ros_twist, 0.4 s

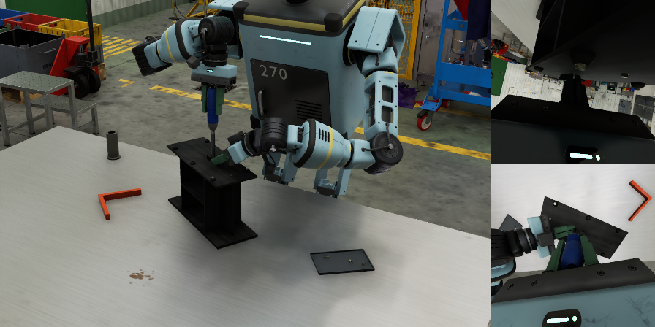R 460 -46 353, 14 1 -99, 10 -99 0, 29. L 457 -33 204, 0 -84 -55, 100 0 0, 2. Base. Camera 1841 858 966, -78 -45 -42, -50 86 1

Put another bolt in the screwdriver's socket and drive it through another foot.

right_twist: {linear: {x: 0.000, y: 0.001, z: -0.004}, angular: {x: 0.00, y: 0.00, z: 0.00}}
right_gripper: {position: 0.000}
left_twist: {linear: {x: 0.000, y: 0.000, z: 0.000}, angular: {x: 0.00, y: 0.00, z: 0.00}}
left_gripper: {position: 0.003}
cmd_vel: {linear: {x: 0.000, y: 0.000}, angular: {z: 0.000}}
